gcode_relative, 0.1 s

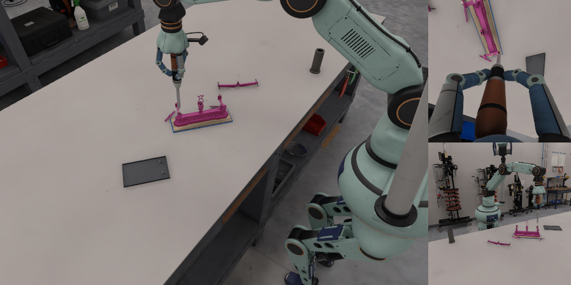R 605 177 250, 2 2 -100, -12 99 2, 22, tips 0 -25 145, 15 7 144, -14 6 144. Base. Camera -13 787 836, 42 -55 -73, -80 -60 -1

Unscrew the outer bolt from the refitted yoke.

G91 G1 X-0.2 Y-0.1 Z-0.4 A0.1 B0.1 C-7.5 S7.3
